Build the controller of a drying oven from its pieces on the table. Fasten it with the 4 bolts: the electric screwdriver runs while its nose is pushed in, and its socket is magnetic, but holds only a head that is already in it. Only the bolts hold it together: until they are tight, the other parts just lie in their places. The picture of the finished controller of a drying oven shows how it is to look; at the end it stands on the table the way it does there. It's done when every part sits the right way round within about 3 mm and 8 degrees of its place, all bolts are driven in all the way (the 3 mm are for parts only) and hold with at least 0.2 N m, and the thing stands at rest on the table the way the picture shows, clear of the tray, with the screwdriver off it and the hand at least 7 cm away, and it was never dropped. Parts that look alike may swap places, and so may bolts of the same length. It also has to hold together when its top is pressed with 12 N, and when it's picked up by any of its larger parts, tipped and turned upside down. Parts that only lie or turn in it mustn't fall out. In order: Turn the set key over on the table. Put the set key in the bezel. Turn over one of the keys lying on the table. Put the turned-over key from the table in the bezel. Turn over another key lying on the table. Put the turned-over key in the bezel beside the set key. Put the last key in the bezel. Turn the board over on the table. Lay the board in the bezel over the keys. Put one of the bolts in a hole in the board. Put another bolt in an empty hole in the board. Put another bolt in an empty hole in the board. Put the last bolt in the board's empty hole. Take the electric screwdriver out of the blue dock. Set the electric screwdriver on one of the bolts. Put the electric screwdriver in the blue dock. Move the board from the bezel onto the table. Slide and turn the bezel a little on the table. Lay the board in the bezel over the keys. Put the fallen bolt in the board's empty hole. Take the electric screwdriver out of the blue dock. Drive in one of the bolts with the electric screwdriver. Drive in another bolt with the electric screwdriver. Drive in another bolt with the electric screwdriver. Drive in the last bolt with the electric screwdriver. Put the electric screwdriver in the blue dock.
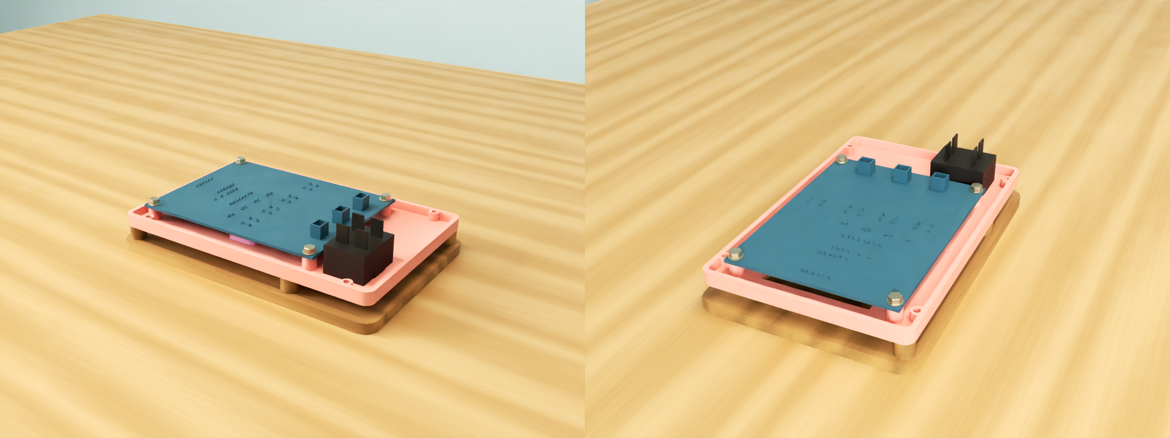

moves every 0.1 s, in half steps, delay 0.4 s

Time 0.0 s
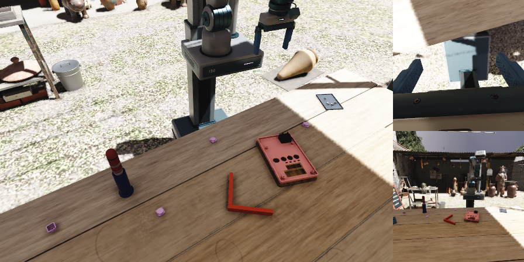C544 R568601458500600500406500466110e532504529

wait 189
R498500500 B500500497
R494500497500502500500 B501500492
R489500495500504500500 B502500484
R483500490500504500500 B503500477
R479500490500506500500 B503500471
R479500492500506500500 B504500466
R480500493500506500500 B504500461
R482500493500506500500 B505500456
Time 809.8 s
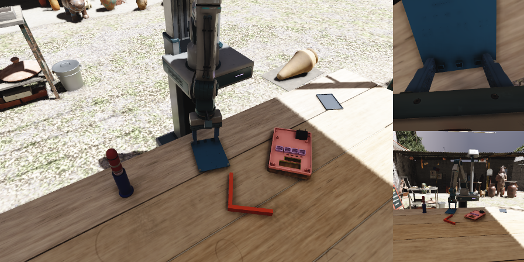C544 R508668410501600496401500484069e511527444

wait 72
R500496500
R500490500
R499478502
R499466502
R510458499500496500500
R523454500500492500500
R544452500500486500500
R562452501500480500475
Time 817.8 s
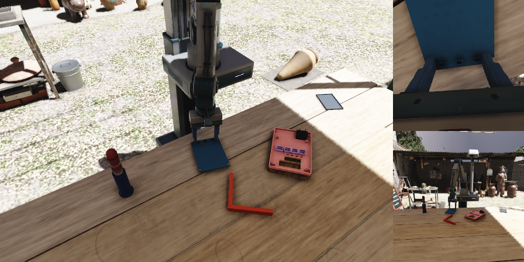C544 R508665410501600496401500484069e511525446

R576458500498474499500
R584464502498470499500
R590472504500468500500
R593480503500466500500
R597490501498466499500
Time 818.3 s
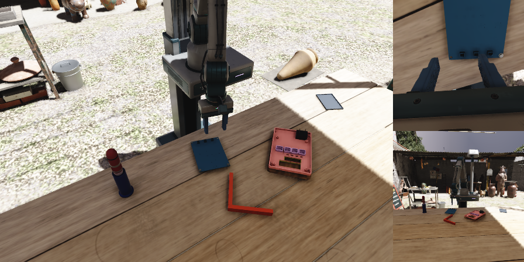C544 R519652410502600495404500472045e516518456

R599496500498466499500
R602498499500466500500
R601500501500466500500
R597502503499466497500
R597502503499466497500
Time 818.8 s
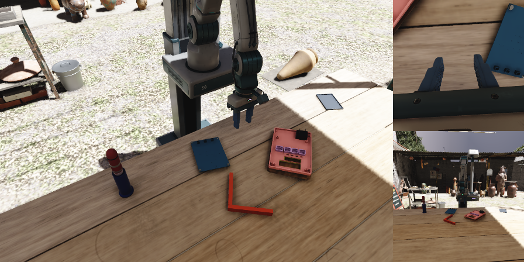C544 R546647410504600495419500442044e527516462

R597502501498466499500
R599500500498466499500
R597500501499466497500
R591500502499468497500
R577506503500472500500
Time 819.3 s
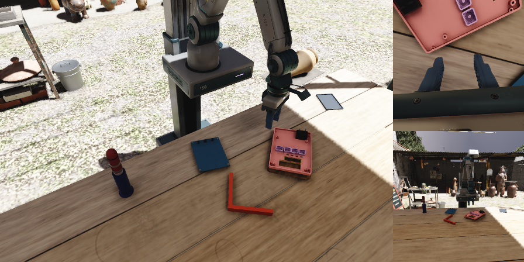C544 R573647411506600496441500419044e537520459

R560516505500478500500
R536522502499488497500
R519524499499494497500
R504522500
R500516500
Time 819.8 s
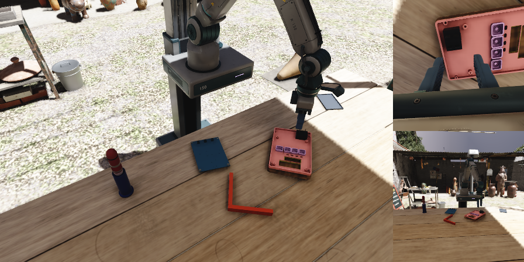C544 R594648411507600497464500407044e545526457

R498508499
hold
hold
hold
R499500502
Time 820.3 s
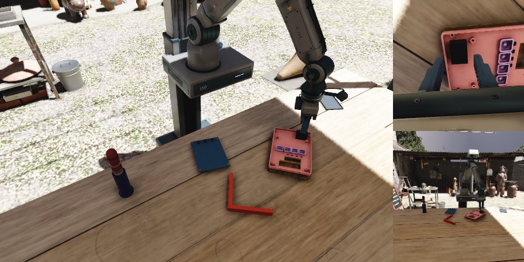C544 R598653411508600497468500405044e548530454

hold
R500500500
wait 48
R500502500
R500504500
R500510500
R498516499
R498520499
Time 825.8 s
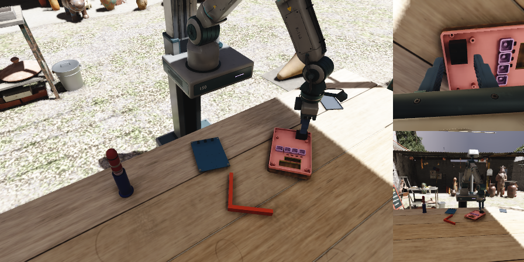C544 R598654411508600497468500405044e548530454

R498522499
R500524500
R500522500
R501516498
R500512500
